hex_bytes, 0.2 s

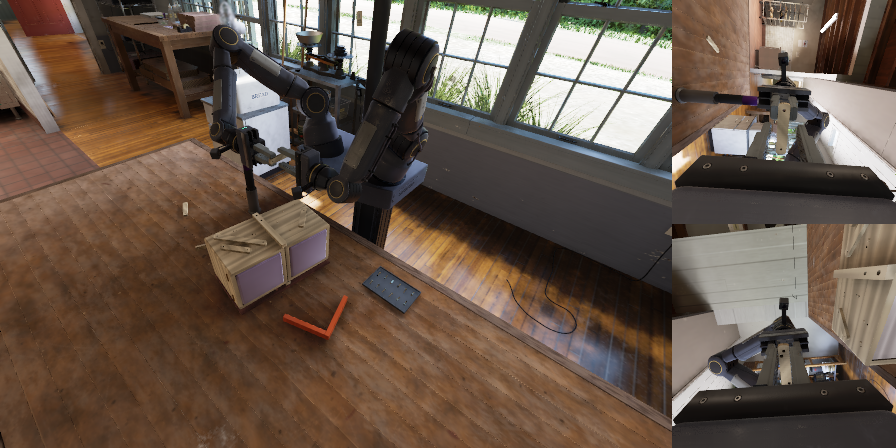R -163 419 756, 76 0 -65, 0 100 0, 16. L -129 417 759, -76 0 65, 1 -100 0, 36. Base. Camera 725, 3 65 76, 100 -5 0

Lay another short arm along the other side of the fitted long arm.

800800800800800800FFF8028037F9800800800FFF800800800
